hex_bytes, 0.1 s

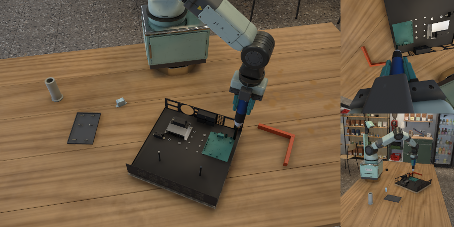R 210 696 607, -1 100 1, -92 -1 40, 33. Camera 892, -2 76 64, 100 2 0

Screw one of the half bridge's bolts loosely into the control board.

7FF80F7FF800800800FE7
